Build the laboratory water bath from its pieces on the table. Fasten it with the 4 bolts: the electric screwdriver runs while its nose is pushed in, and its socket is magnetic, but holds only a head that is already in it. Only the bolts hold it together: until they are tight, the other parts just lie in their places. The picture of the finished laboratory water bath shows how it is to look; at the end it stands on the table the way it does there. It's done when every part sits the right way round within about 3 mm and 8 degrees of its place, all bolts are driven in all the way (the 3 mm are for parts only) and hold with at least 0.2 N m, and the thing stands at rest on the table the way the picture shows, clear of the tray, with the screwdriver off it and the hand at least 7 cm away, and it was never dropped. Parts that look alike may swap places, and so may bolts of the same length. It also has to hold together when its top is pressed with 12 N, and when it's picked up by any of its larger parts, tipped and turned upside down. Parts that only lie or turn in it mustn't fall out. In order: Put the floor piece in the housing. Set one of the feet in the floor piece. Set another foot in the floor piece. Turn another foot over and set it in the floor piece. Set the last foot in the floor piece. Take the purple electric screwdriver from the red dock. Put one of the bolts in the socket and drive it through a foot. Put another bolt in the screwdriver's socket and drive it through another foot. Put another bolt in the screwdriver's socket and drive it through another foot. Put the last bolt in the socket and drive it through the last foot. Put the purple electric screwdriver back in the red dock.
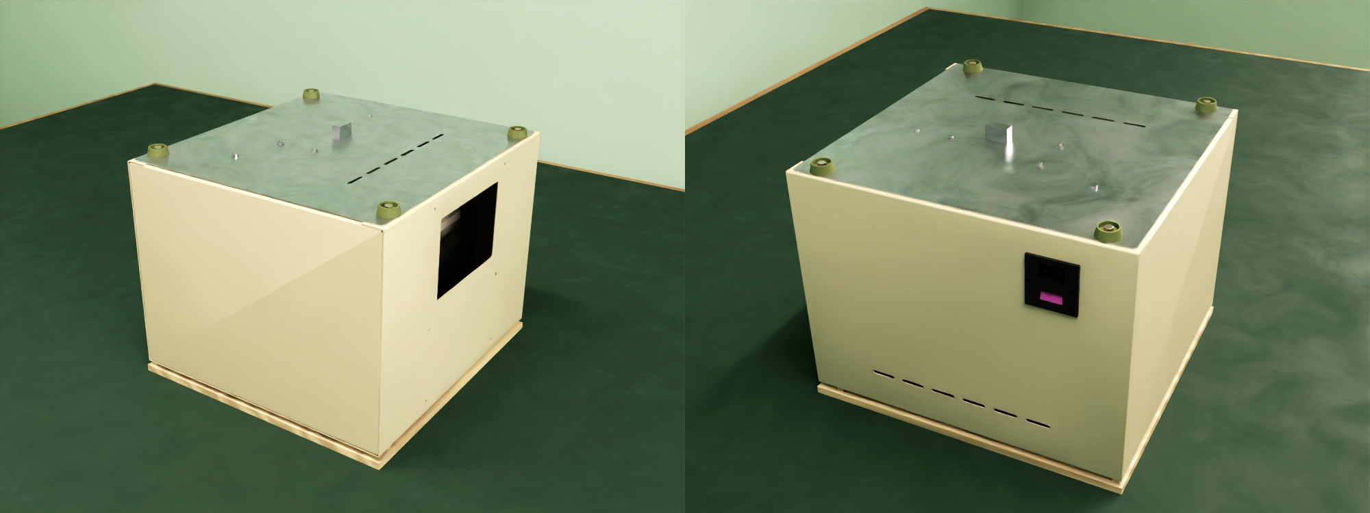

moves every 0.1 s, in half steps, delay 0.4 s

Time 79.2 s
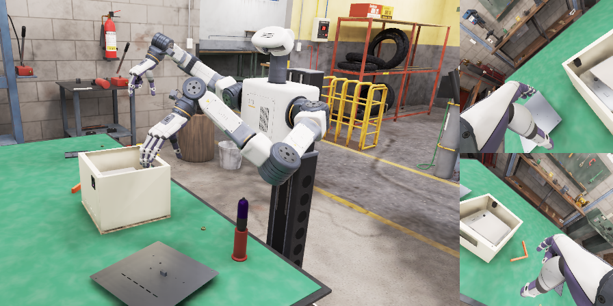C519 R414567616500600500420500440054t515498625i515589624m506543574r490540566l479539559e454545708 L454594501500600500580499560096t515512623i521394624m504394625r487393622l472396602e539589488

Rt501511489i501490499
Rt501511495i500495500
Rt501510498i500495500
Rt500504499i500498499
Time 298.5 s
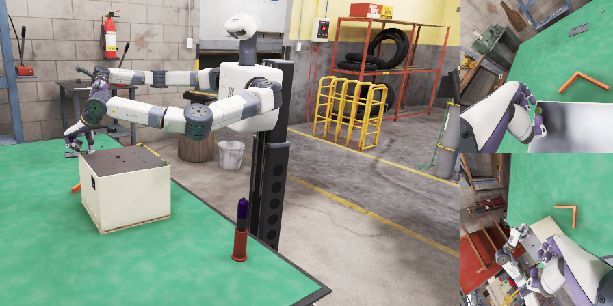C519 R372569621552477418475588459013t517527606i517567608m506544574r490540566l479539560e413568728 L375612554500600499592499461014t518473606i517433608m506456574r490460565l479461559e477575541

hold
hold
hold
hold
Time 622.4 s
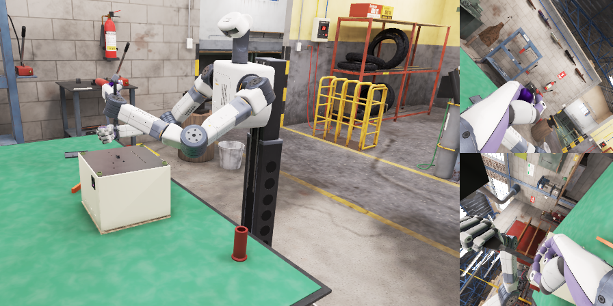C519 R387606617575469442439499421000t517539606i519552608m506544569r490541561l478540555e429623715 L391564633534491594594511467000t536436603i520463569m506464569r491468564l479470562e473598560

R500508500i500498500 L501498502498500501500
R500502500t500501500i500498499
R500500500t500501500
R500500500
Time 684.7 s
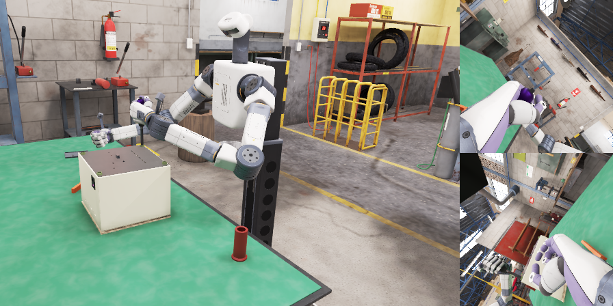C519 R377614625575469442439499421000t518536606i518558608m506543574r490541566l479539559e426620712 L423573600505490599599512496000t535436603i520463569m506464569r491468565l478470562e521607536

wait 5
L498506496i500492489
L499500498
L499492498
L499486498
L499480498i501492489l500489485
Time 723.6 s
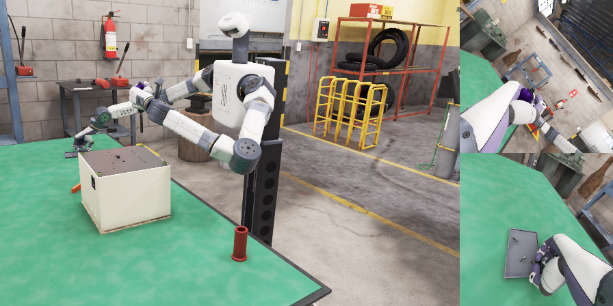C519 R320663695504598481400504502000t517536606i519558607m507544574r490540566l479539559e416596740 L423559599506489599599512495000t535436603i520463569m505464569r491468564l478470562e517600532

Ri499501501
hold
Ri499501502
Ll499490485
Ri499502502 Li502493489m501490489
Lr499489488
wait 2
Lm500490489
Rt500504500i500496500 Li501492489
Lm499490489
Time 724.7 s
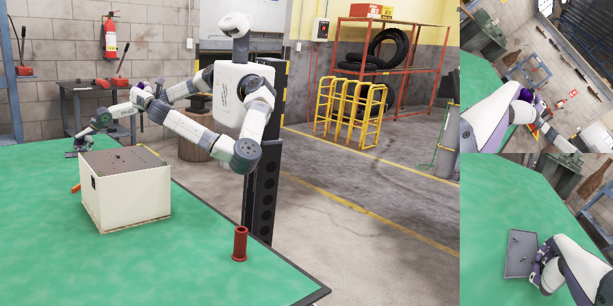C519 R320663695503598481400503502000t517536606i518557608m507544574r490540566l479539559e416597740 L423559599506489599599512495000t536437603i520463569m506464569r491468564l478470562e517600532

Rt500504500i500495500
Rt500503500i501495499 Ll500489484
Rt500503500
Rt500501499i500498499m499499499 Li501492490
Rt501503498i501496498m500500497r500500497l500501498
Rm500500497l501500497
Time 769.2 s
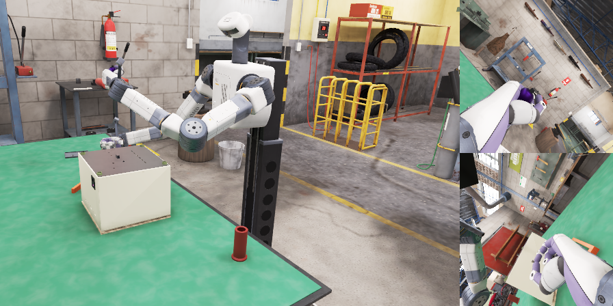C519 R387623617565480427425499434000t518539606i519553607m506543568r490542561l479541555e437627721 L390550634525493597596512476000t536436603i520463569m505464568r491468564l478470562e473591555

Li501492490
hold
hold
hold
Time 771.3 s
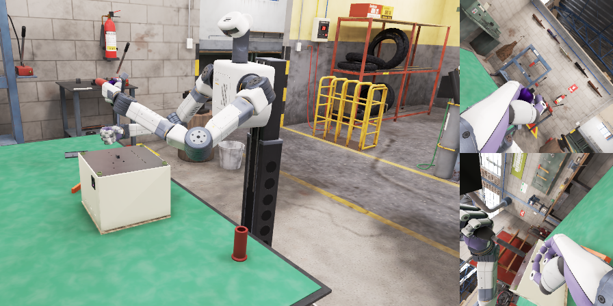C519 R387609617561480423421497439000t518539606i519552607m506543568r490542561l479541555e436625726 L388563634514491599599511487000t535436603i520463569m505464568r491468564l479470562e478600556

Lr499489488
hold
Ll499490485
hold
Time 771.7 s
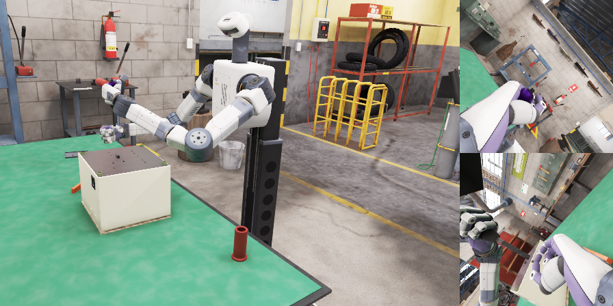C519 R387609617561480423421496439000t518539606i519552607m506543568r490542561l479541555e436625725 L388564634514491599599511487000t535436603i520463569m505464568r491468564l479470562e478600556

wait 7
Lm501490489
Ri500499500
hold
hold
Rt500502499i500498499 Lm500490489
hold
Ll500489485
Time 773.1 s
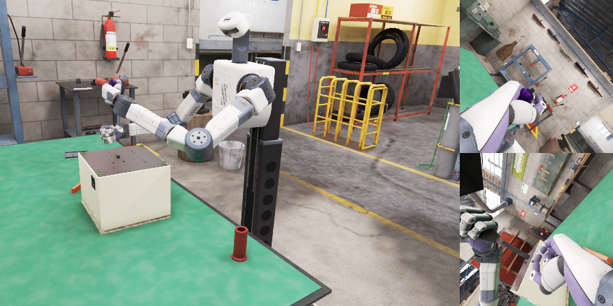C519 R387609617561480423421496439000t518540606i519553607m506543568r490542561l479541555e436625725 L388564634514491599599511487000t535436603i520463569m506464568r491468564l478470562e478600556

Lm499490489
hold
hold
hold
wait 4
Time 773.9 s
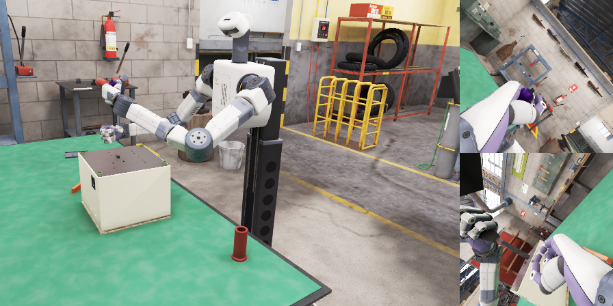C519 R387609617561480423421496439000t518540606i519553607m506543568r490542561l479541555e436625725 L388564634514491599599511487000t535436603i520463569m505464568r491468564l478470562e478600556

hold
hold
Ll499490485
Li500492490
Lm500490489
hold
Li501492490
hold
hold
hold
hold
hold
hold
Li502492490
Lr499489489
hold
hold
hold
hold
Lr499489488
hold
hold
Li501492490
hold
hold
hold
hold
hold
hold
hold
Ll500489485
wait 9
R500498500
R497496499500502500500
R495492498
R495492498500504500500
R496492500
R498494501 Ll499490485
R498494501
R500496500 Lr499489487
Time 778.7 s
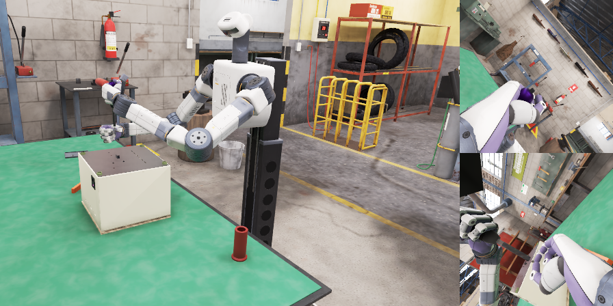C519 R386608616560480422420497440000t518540606i519553607m506543568r490542561l479541555e436625725 L388564634514491599599511487000t535436603i520463569m505464568r491468564l479470562e478600556

hold
hold
hold
hold
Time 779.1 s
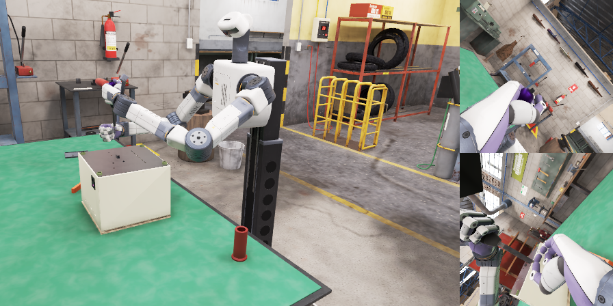C519 R385607617559480422420497440000t518540606i519553607m506543568r490542561l479541555e436625725 L388564634514491599599511487000t535436603i520463569m505464568r491468564l478470562e478600556

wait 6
Lm501490489
hold
Lr498489488
hold
Lm500490489
hold
Lr499489488l500489485
Lm499490489
R503500501
R505500502
hold
hold
hold
hold
hold
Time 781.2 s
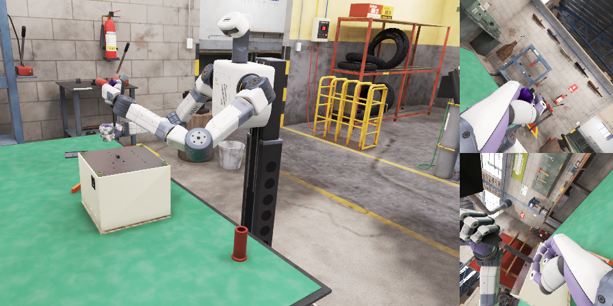C519 R386607617559480422420496440000t518540606i519553607m506543568r490542561l479541555e436625726 L388564634514491599599511487000t535436603i520463569m505464568r491468564l479470562e478600556

Ll499490485
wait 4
R500496500
R500492500
hold
Rt500501500 Lm500490489
hold
hold
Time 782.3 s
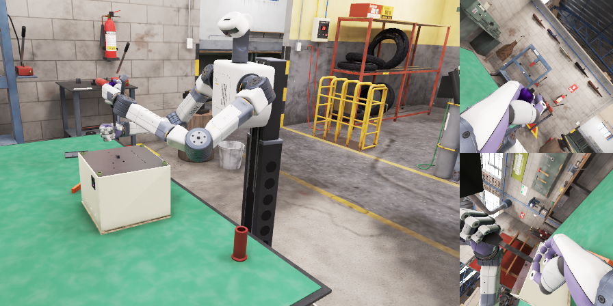C519 R386606617559480422420497440000t518540606i519553608m506543568r490542561l479541555e436625726 L388564634514491599599511487000t535436603i520463569m505464568r491468564l478470562e478600556

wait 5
R500502500
R500506500
R502508499
R502508499
R503508501t500502499
R503508501
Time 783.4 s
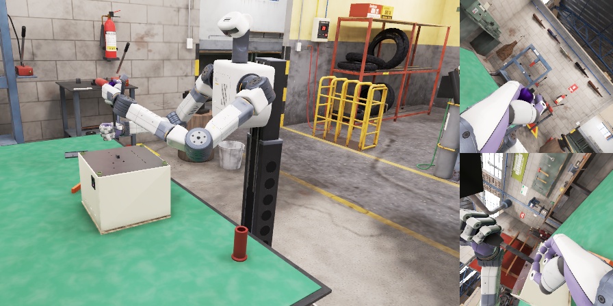C519 R386606617559480422420496440000t518540606i519553608m506543568r490542561l479541555e436625726 L388564634514491599599511487000t535436603i520463569m505464568r491468564l478470562e478600556

R501508502
Li500492489r499489489
R500502500
hold
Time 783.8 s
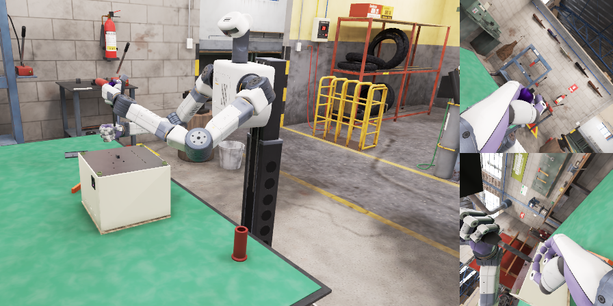C519 R386608617559480422420497440000t518540606i519552608m506543568r490542561l479541555e436626726 L388564634514491599599511487000t535436603i520463569m505464568r491468564l478470562e478600556

hold
R500500500
Li501492489m501490490
R500502500i500499500 Lr499489488
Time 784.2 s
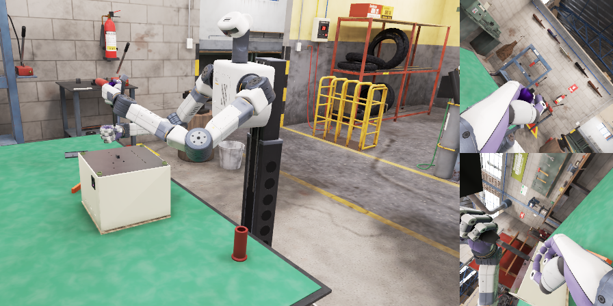C519 R386609617559480422420497440000t518541606i519552607m506543568r490542561l479541555e437626725 L388564634514491599599511487000t535436603i519463569m505464568r491468564l478470562e478600556

Rt500498500i500502500m500500502r499499502l500499501
R499506503t500495500i499506500m500501504r500498503l500500502 Ll500489484
R496510506t500494500i499507500m500501504r500499505l500500502 Li502493489m500490489
R490516513m500501503r500500502l500500502
R484516524m500500502r500500502
R479514533t500501501i500499501
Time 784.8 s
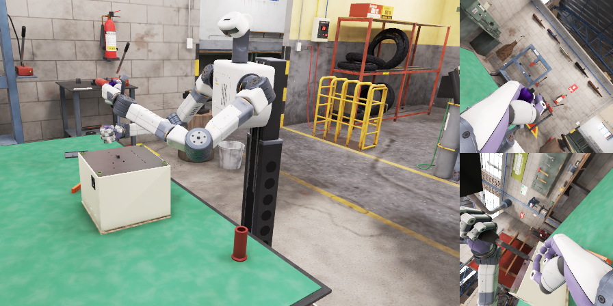C519 R386609617559480422420496440000t518540606i519552607m506543569r490541562l479540555e437626725 L388564634514491599599511487000t535436603i519463569m506464569r491468564l478470562e478600556

R471512540m500499501l500499501e491490515 Lm499490489
R471510536i500499500 Li501492490
R477508527
R485506517l501500501
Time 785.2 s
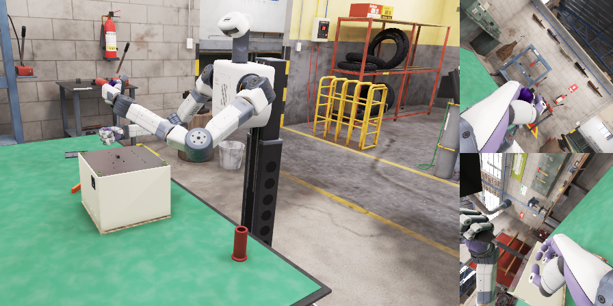C519 R384612620559480422420497440002t518535606i518559607m506544573r490540566l478540558e437626726 L388564634514491599599511487000t535436603i520463569m506464569r491468564l479470562e478600556

hold
hold
hold
hold
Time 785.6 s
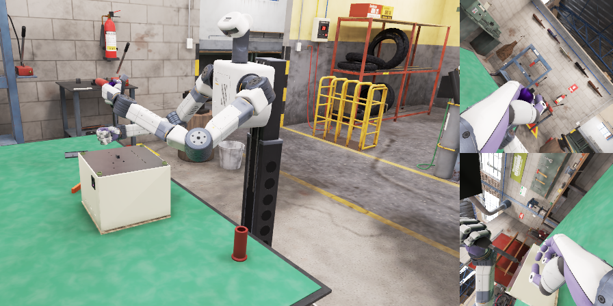C519 R379614626559480422420496440000t518536607i518558608m506543574r490540566l478539559e436625727 L388564634514491599599511487000t535436603i520463569m505464569r491468564l479470562e478600556

Ll499490485
hold
hold
hold
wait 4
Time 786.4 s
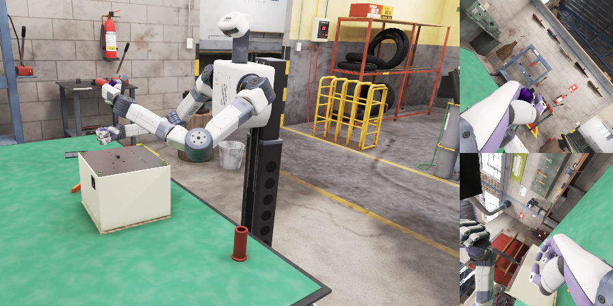C519 R378614627559480422420496440000t518536607i518558608m506543574r490540566l479539560e436624727 L388564634514491599599511487000t535436603i520463569m505464569r491468564l478470562e478600556

hold
hold
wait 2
Lr499489487
Lm500491489
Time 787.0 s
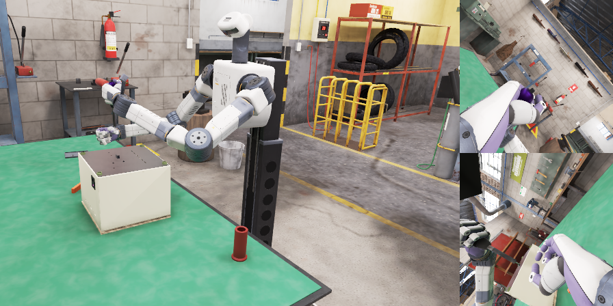C519 R378614627559480422420497440000t518536607i518558608m506543574r490540566l479539560e436625727 L388564634514491599599511487000t535436603i520463569m505464569r491468564l478470562e478600556

hold
hold
hold
hold
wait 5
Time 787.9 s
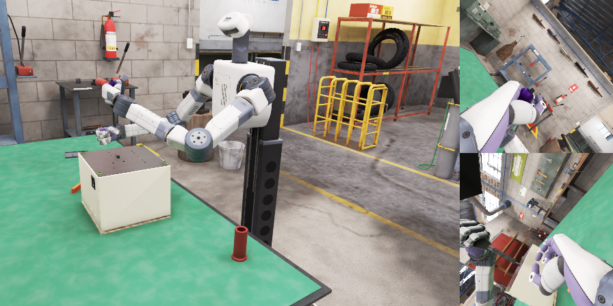C519 R378614627559480422420497440000t518536607i518558608m506543574r490540566l479539560e436625727 L388564634514491599599511487000t535436603i520463569m505464568r491468564l478470562e478600556

hold
Lr498489488
hold
Li500492490
hold
Lr499489488
Li501492490
hold
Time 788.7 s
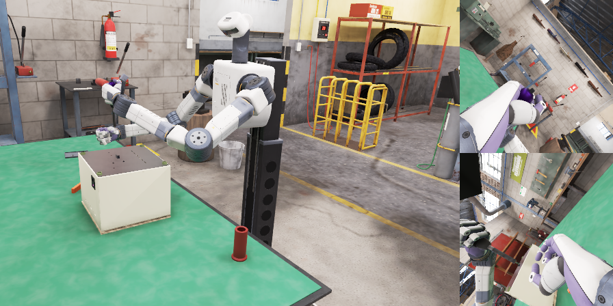C519 R378614627559480422420497440000t518536607i518558608m506543574r490540566l479539560e436625727 L388564634514491599599511487000t535436603i520463569m505464568r490468564l478470562e478600556

Ll500489484
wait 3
Lm501490489
Li502492490
hold
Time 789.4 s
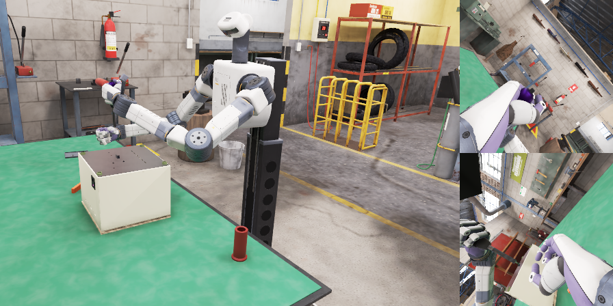C519 R378614627559480422420497440000t518536607i518558608m506543574r490540566l479539560e436625727 L388564634514491599599511487000t535436603i519463569m505464568r491468564l479470562e478600556

hold
Lm500490489
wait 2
Lm499490489
hold
Li501492490l499490485
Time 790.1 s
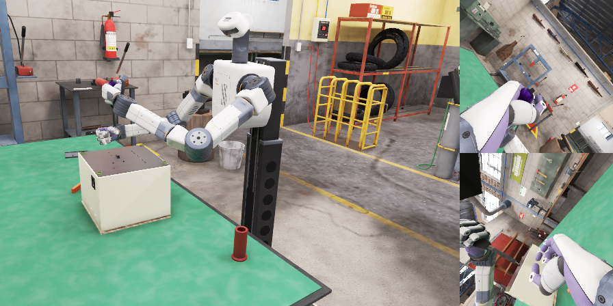C519 R378614627559480422420497440000t518536607i518558608m506543574r490540566l479539560e436625727 L388564634514491599599511487000t535436603i520463569m506464568r491468564l479470562e478600556

hold
hold
hold
hold
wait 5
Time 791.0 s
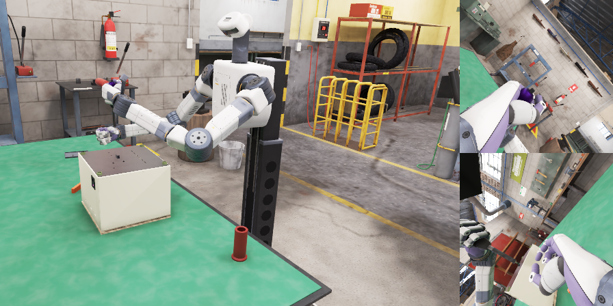C519 R378614627559480422420497440000t518536607i518558608m506543574r490540566l479539560e436625727 L388564634514491599599511487000t535436603i520463569m505464568r491468564l478470562e478600556

hold
Lm500490489
hold
Lr499489489l500489485
hold
hold
hold
hold
Lr499489488
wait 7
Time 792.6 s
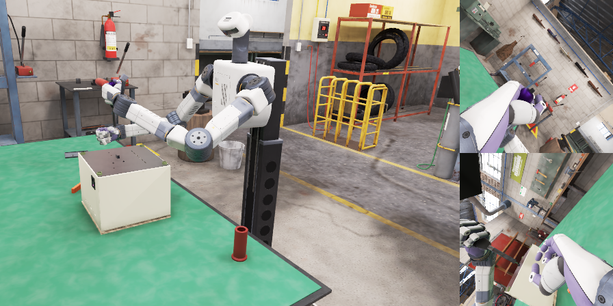C519 R378614627559480422420497440000t518536607i518558608m506543574r490540566l479539560e436625727 L388564634514491599599511487000t535436603i520463569m505464568r491468564l479470562e478600556

hold
hold
hold
hold
Ll499490485
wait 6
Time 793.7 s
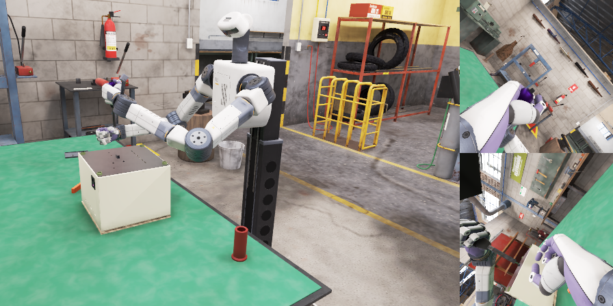C519 R378614627559480422420497440000t518536607i518558608m506543574r490540566l479539560e436625727 L388564634514491599599511487000t535436603i520463569m505464568r491468564l478470562e478600556

hold
hold
hold
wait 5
Lr499489487
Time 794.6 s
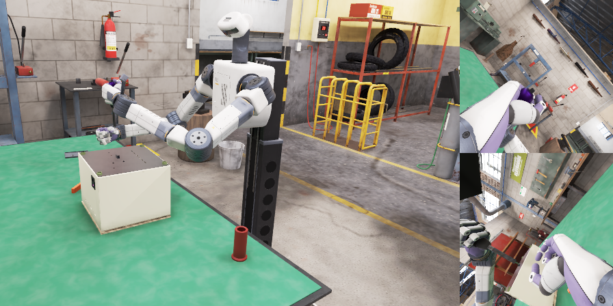C519 R378614627559480422420497440000t518536607i518558608m506543574r490540566l479539560e436625727 L388564634514491599599511487000t535436603i520463569m505464568r491468564l478470562e478600556

Li500492490
hold
hold
hold
Li501492490
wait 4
Li502492490
hold
Lr498489488
Ll500489484
hold
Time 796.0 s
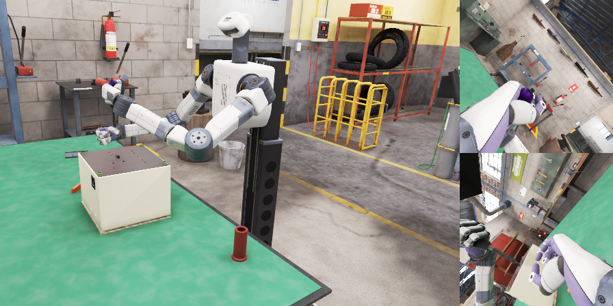C519 R378614627559480422420497440000t518536607i518558608m506543574r490540566l479539560e436625727 L388564634514491599599511487000t535436603i520463569m505464568r491468564l478470562e478600556

hold
Lr499489488
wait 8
Li501492489l499490485
hold
hold
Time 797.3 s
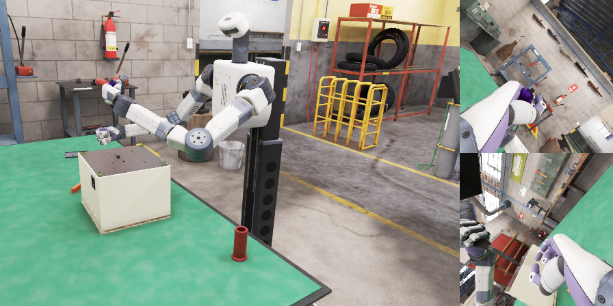C519 R378614627559480422420497440000t518536607i518558608m506543574r490540566l479539560e436625727 L388564634514491599599511487000t535436603i520463569m505464568r491468564l479470562e478600556

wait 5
Li501492490
hold
hold
hold
hold
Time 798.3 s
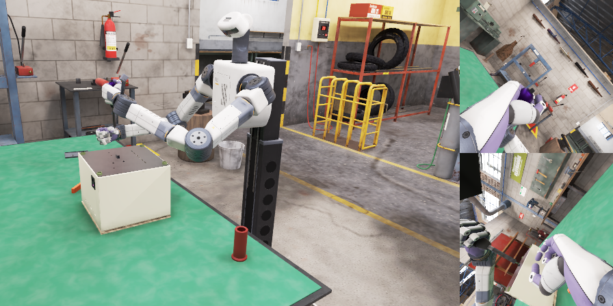C519 R378614627559480422420497440000t518536607i518558608m506543574r490540566l479539560e436625727 L388564634514491599599511487000t535436603i520463569m505464568r491468564l478470562e478600556

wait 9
Lr499489489l500489484
Lm501490489
hold
hold
hold
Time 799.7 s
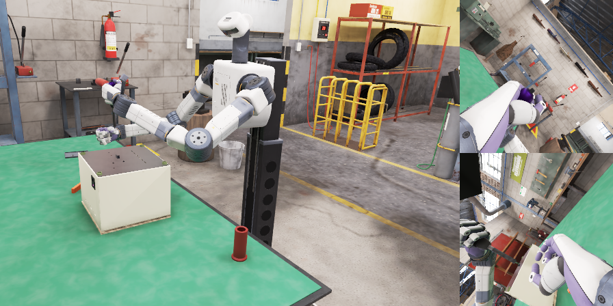C519 R378614627559480422420497440000t518536607i518558608m506543574r490540566l479539560e436625727 L388564634514491599599511487000t535436603i520463569m505464568r491468564l478470562e478600556

Lm500490489
Lr499489488
hold
Lm499490489
hold
Ll499490485
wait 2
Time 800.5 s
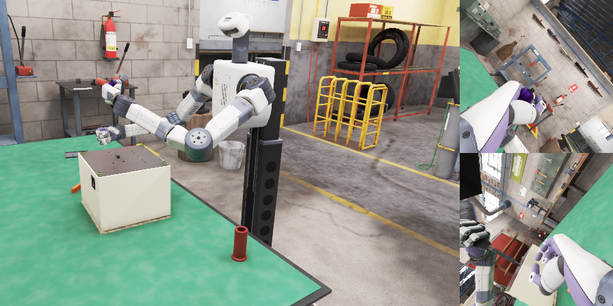C519 R378614627559480422420497440000t518536607i518558608m506543574r490540566l479539560e436625727 L388564634514491599599511487000t535436603i520463569m506464568r491468564l479470562e478600556

hold
hold
hold
hold
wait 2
